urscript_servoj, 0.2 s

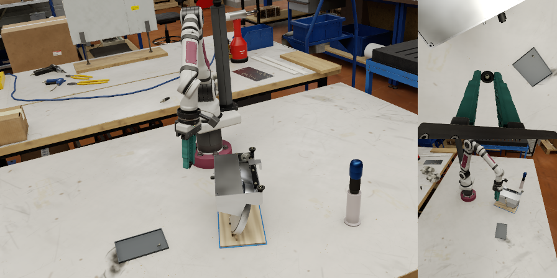R joints 25 15 111 -25 62 105, 313 -180 192, -2 -12 -99, 62 -78 8, 21. Camera 1382 -471 818, -85 29 -45, 37 92 -10
servoj([0.4439, 0.2602, 1.9317, -0.4364, 1.0751, 1.8277])
rq_move(188)

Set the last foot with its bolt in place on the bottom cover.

servoj([0.3547, 0.1768, 1.9365, -0.4405, 1.1748, 1.7469])
rq_move(255)
